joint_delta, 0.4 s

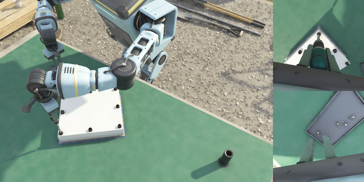R joints 85 53 -86 120 66 -82 152, 394 -231 804, 0 0 -100, 100 10 0, 24. L joints 111 30 -83 65 86 -94 35, 627 236 978, 0 -1 -100, 0 -100 1, 31. Torso joints 435. Base. Camera 745 915 1819, -43 -49 -76, -76 65 0

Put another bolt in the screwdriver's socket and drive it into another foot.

L494498500498497505500469
